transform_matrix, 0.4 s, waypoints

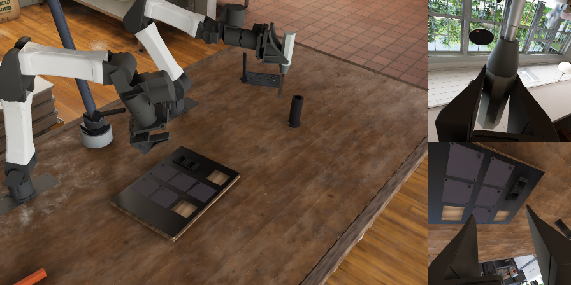R 293 -42 168, 3 42 -91, -66 69 30, 66. L 399 446 272, 90 44 -4, -44 90 0, 34. Camera 1034 -653 883, -51 62 -60, 75 66 4
right matrix: -0.750 -0.660 0.031 0.293 -0.589 0.690 0.421 -0.042 -0.299 0.297 -0.907 0.168; gripper: 0.066
left matrix: -0.032 -0.439 0.898 0.399 -0.020 0.898 0.439 0.446 -0.999 -0.004 -0.038 0.272; gripper: 0.034

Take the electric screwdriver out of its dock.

right matrix: -0.481 -0.876 0.030 0.288 -0.694 0.402 0.597 -0.033 -0.535 0.266 -0.802 0.218
left matrix: -0.045 -0.026 0.999 0.375 -0.007 1.000 0.026 0.358 -0.999 -0.005 -0.045 0.266; gripper: 0.024
